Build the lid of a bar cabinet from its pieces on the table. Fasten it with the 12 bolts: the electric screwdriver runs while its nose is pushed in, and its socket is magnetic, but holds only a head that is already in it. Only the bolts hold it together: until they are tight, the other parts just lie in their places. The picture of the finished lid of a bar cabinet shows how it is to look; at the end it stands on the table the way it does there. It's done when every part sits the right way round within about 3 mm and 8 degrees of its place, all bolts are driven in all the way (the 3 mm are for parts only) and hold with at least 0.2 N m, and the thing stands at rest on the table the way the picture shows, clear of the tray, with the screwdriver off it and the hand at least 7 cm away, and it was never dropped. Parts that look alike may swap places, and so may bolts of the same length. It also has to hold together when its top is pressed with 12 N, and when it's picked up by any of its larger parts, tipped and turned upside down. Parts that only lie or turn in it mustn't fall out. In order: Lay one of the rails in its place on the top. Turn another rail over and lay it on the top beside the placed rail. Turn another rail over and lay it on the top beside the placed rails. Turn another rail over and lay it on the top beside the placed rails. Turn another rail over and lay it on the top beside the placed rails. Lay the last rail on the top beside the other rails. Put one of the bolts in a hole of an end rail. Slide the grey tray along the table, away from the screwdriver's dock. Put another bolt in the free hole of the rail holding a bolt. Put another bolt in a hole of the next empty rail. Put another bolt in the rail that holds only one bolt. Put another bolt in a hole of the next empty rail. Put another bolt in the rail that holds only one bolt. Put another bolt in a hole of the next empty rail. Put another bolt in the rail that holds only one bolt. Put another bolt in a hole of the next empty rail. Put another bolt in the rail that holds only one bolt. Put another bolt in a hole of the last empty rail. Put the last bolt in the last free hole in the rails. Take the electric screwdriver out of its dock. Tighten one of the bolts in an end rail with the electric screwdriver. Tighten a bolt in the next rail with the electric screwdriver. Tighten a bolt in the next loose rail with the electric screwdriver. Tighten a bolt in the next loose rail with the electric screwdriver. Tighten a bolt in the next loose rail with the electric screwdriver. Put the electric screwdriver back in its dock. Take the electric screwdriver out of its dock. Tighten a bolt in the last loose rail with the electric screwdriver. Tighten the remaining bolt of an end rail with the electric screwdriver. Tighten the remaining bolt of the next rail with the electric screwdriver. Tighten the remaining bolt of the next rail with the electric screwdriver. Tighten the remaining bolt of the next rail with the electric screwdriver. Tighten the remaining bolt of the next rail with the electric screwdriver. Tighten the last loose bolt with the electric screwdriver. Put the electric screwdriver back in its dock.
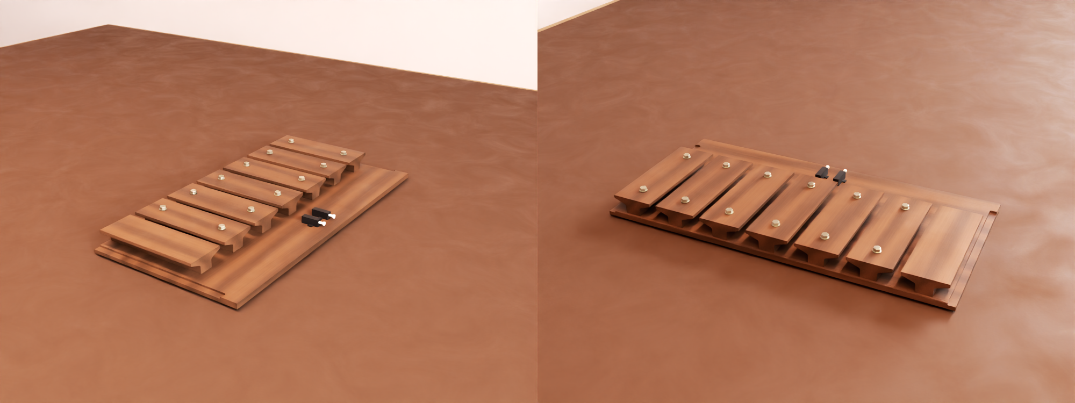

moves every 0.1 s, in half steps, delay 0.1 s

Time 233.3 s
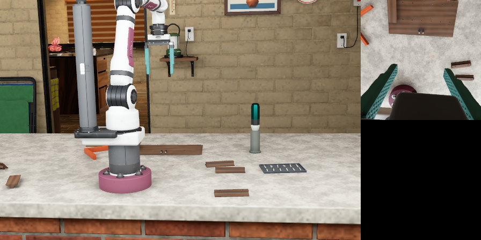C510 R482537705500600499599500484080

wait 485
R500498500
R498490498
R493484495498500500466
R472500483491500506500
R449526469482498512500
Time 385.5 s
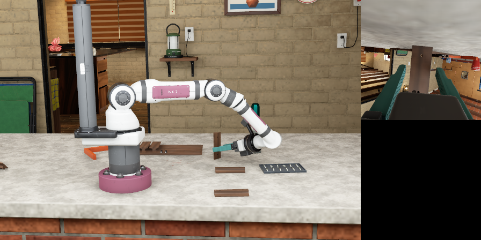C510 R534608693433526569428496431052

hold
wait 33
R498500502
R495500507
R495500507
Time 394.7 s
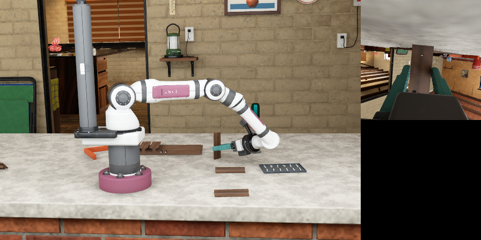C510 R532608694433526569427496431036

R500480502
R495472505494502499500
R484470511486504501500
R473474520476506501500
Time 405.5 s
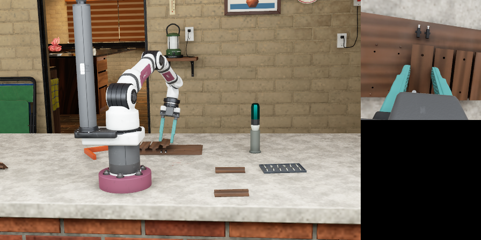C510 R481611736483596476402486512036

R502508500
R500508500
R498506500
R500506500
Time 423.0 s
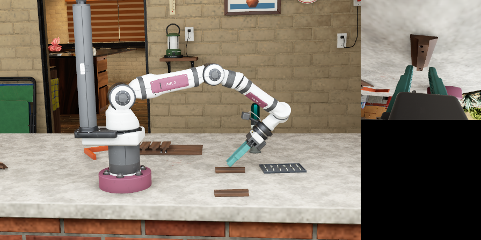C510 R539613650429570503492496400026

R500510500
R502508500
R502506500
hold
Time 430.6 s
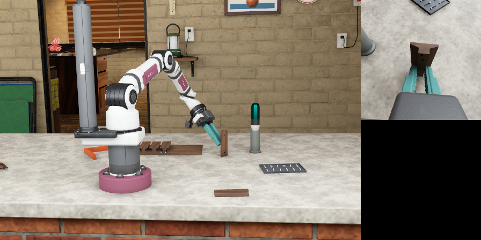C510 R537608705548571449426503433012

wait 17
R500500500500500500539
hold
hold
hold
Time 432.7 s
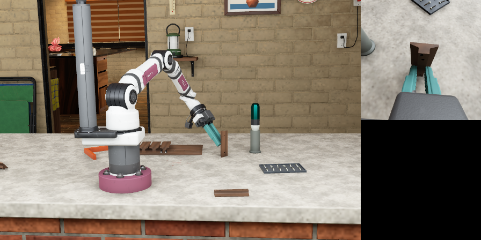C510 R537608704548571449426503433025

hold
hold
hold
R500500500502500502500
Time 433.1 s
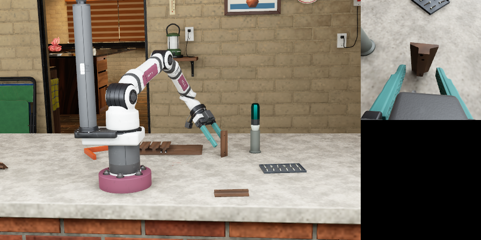C510 R537608704548571449426503433051

R498498498503500504500
R500498498503500506500
R502498498507500507500
R502500498513500512500
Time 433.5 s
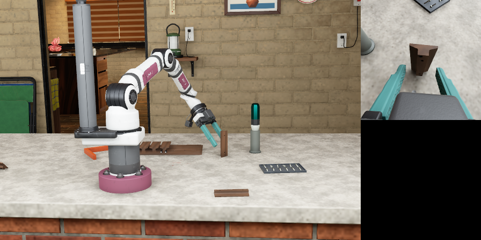C510 R537608704546575452426503433051

R502498498518500517500
R502496500523500524500
R504496497526500528500
R504496497528500527500
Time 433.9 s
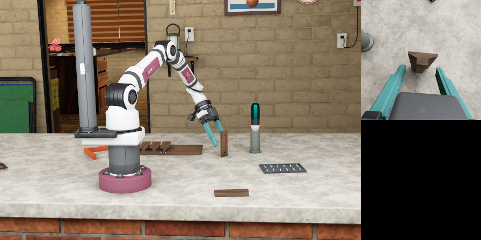C510 R537607704533587465425502433051

R504496497528500527500
R504496497528502527500
R504498497526500528500
R504498497526500528500
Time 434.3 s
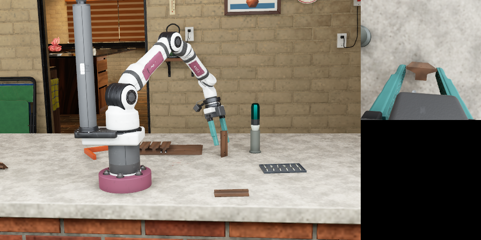C510 R538607703515597483425500434051

R504498497528500527500
R504496497528500527500
R504498497528500527500
R504500497528500527500
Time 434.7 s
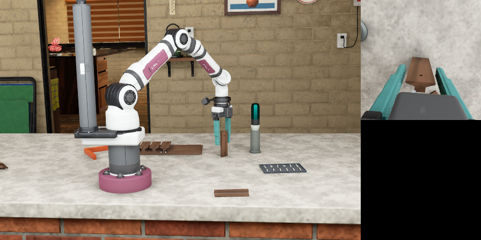C510 R538606703496600504425499434051

R504500497525500526500
R502500498526500528500
R502500498528500527500
R504500497528500527500
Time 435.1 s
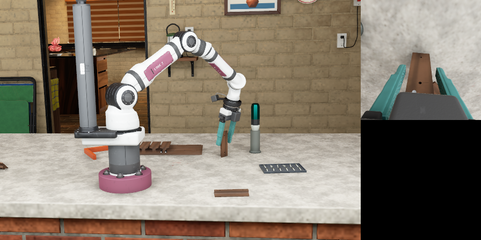C510 R539606702477594523425498434051

R503502495528500527500
R503502495528500527500
R505502495527500525500
R503502495527500525500
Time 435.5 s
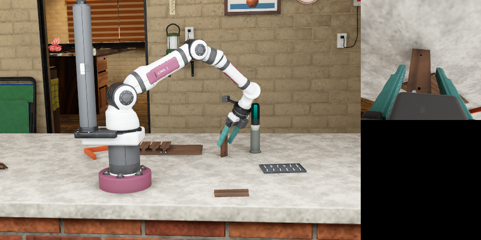C510 R540606701460582541426497433051

R503502495528500527500
R502504498528500527500
R502504500528500527500
R502506500528500527500
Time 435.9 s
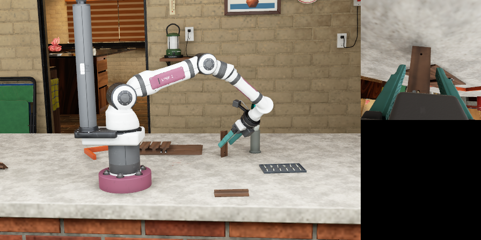C510 R540607701445562556426496432051

R502506500528500527500
R504504499527500525500
R502504498525500524500
R502504498520502520500
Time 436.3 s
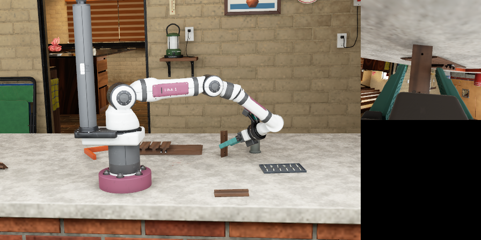C510 R541607700436539566427496431051

R500502498515502515500
R502502498510500508500
R502502500505500505500
hold
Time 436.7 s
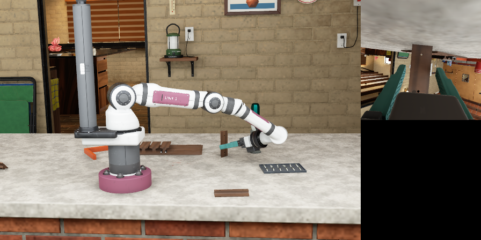C510 R541608700433529569427496431051

hold
R498502500500500502500
R500502500502500502500
R500500502502500502500
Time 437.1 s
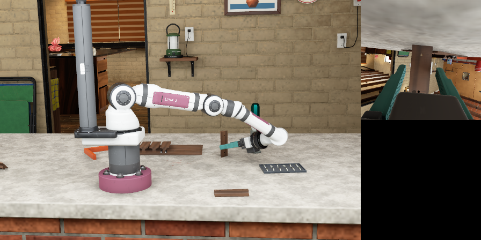C510 R541608700433527569427496431051

hold
R500500500500500502500
R500502498502500502500
hold
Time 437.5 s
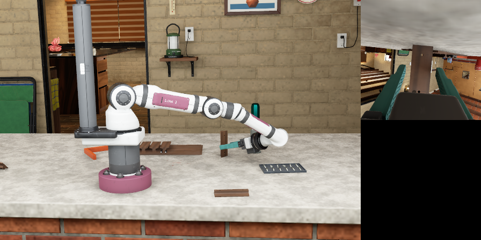C510 R541608700433526569427495431051

hold
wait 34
R500500502
R496500503
R494500503
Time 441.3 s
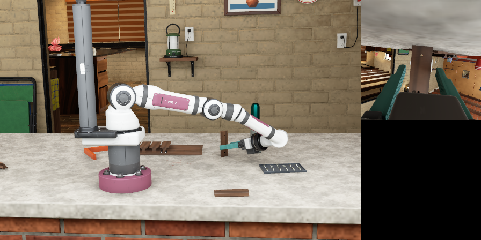C510 R541608700433526569427496431051

R494498503
R497500505
R499500504
R498500502
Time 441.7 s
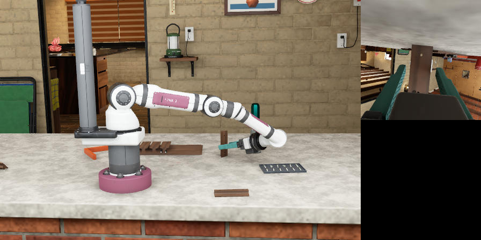C510 R540608701433526569427496431051

hold
hold
hold
R500500500500500502481
hold
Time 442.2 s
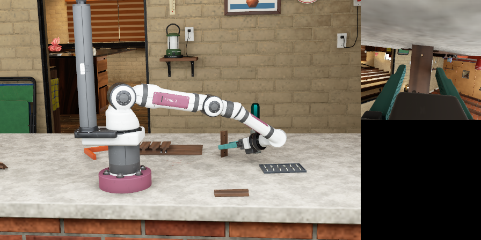C510 R540608701433526569427496431051

hold
hold
hold
hold
R500500500500500500495
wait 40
R500492500
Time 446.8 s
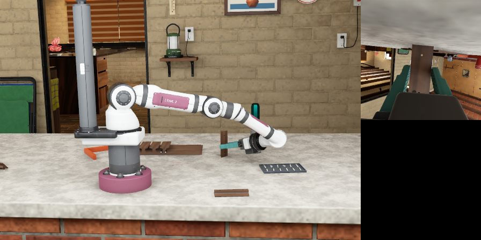C510 R540608701433525569427495431036

R500482500
R496476503498502498500
R493476505492502500500
R483480509484504499500
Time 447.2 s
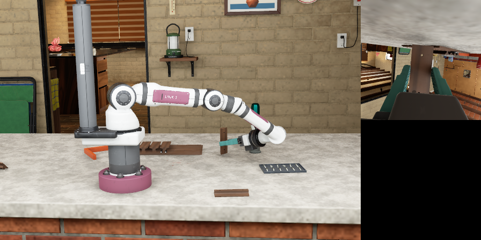C510 R539604702434527570426494432036

R476486515475506499500
R469490518469508498500
R463492521467508496500
R462492524464508495500
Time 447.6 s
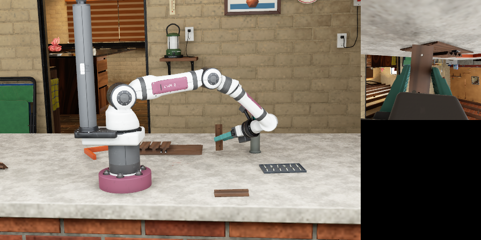C510 R534602705438539567423484438036

R464492523464508495500
R466492523464510495500
R464490523466510494500
R464494523466510492500
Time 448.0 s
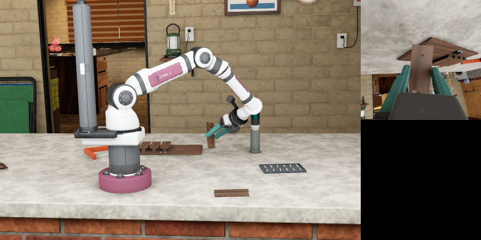C510 R525600711445560557418471451036

R462496526466508492500
R462500526466508492500
R466500523466510492500
R466502523468510492500
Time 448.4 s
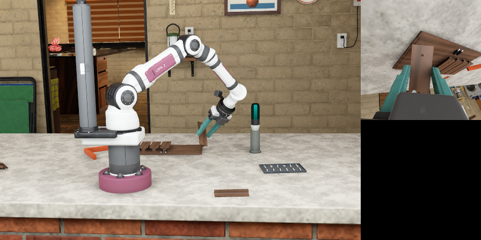C510 R518599717452576543413465465036

R466502523467510490500
R467500521469510490500
R469498520469510490500
R469498520469508490500
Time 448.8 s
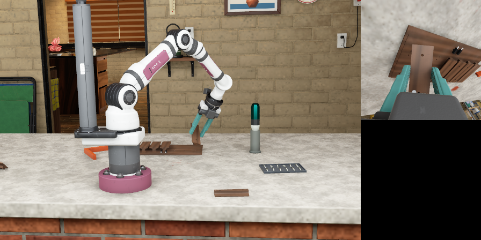C510 R511600722460588527409465480036

R468500523469508490500
R465502521471510489500
R465504521469510488500
R466506523469510486500
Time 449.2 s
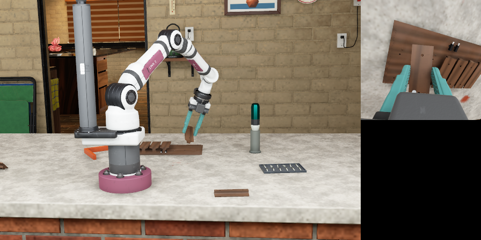C510 R504600727469595508405470493036

R464508525469510486500
R462512524471510485500
R460514522470510483500
R465516519473510485500
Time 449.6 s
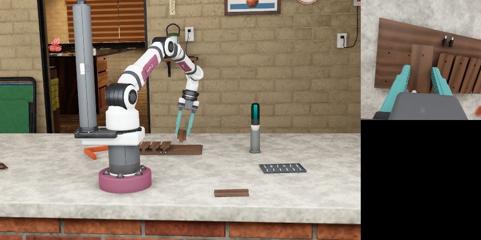C510 R496603732480597488402481506036

R471518516477508486500
R480524512486506491500
R489528508493502495500
R499526504
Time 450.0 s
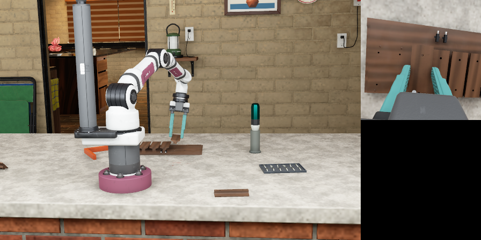C510 R492607735486596476401489512036

R502520502500500500500
R502512502
hold
hold
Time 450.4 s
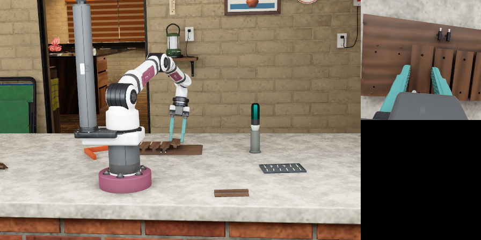C510 R492610735486596476401489513036

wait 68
R500506500
R500510500
R500512502
R500510502
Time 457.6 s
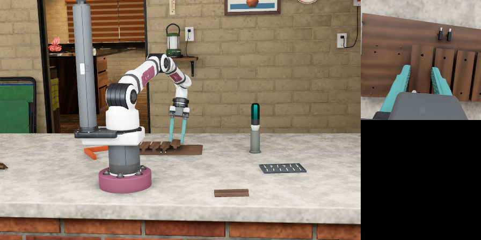C510 R492612735486596476401489513036

R500506502
R500502502
R500502502
R500504502
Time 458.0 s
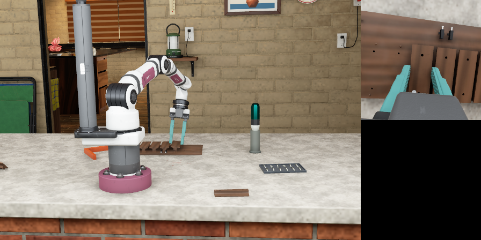C510 R492613735486596476401489513036

hold
R502502500
R502502500
hold
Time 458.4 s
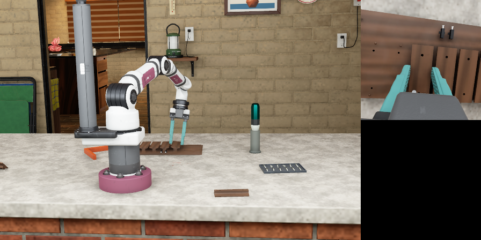C510 R492613735486596476401489512036

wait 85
R502502500500500498514
R502502500500500498508
hold
hold
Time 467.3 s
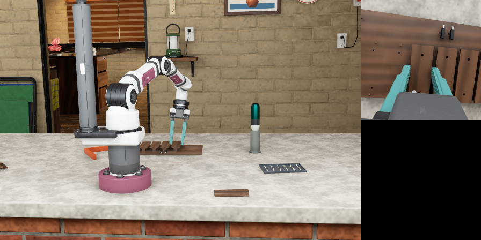C510 R492614735487596476401489512047

R500494498
R501480496
R513470485498496502482
R536470464497488507500
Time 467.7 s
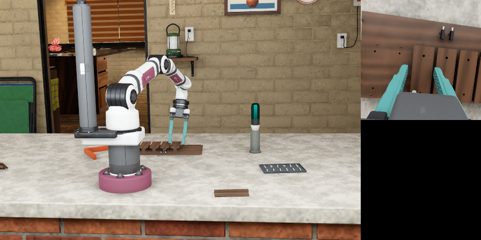C510 R493611735487596476401489512037

R552474441496480509500
R560480421494476511500
R564484410493474516500
R563486406493472518500
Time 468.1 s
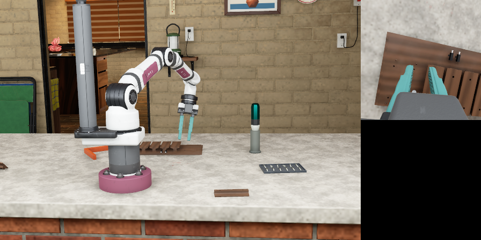C510 R503606721483594472402482498026

R561486404496472519500
R559488405496472521500
R557490405496472523500
R554492400498472523500
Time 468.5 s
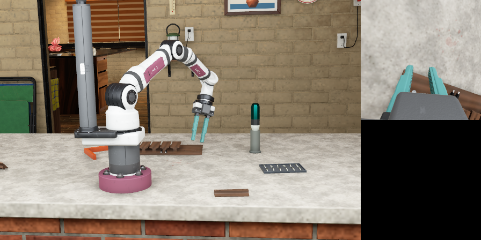C510 R516603701476591466408468479026

R547492397501472524500
R541494400501474528500
R538496403504474530500
R532496404506474529500
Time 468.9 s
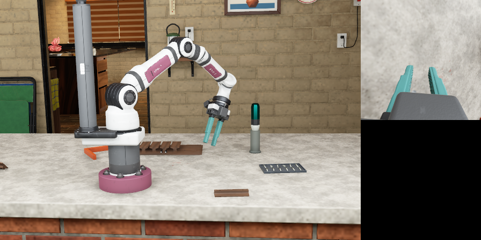C510 R525601680465586463421452462026

R526496405508476529500
R524494406510478529500
R520496406512478528500
R519498409514478530500
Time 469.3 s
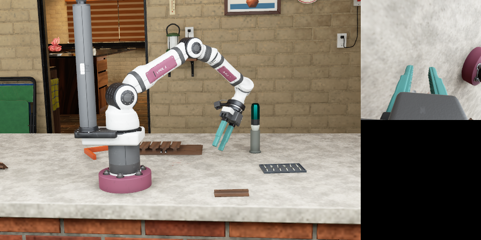C510 R531600660454581464440441445026

R516502415516480529500
R510504416518482529500
R508506417520484527500
R510506416523484526500
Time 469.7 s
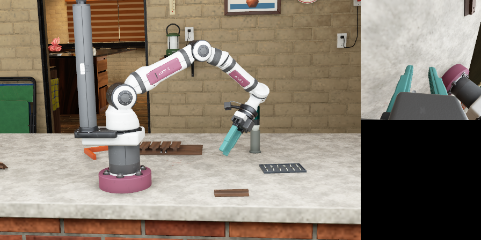C510 R534600641442575467461440430026

R512504416525484526500
R507502419525486526500
R501502420527488523500
R497502423529488521500
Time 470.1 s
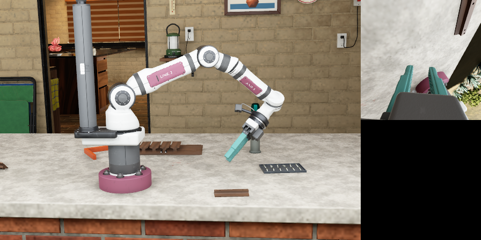C510 R535601624432569476479449416026

R497504425528488519500
R500506427530490519500
R500506429530492517500
R499508431529492515500
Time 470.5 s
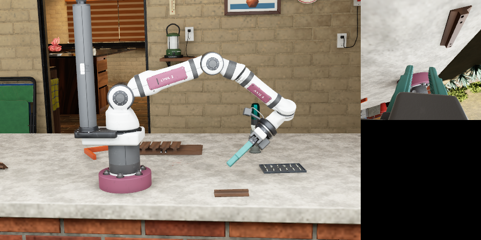C510 R535602608424563486491468406026

R499510433529494513500
R498510437529494511500
R497512445524494508500
R498518458518496507500
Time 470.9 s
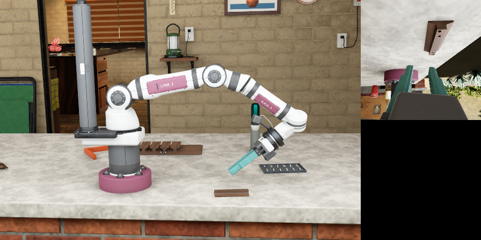C510 R535604594419559497496489401026

R499522474511498504500
R500522488
R501516496
R502510500500500500500
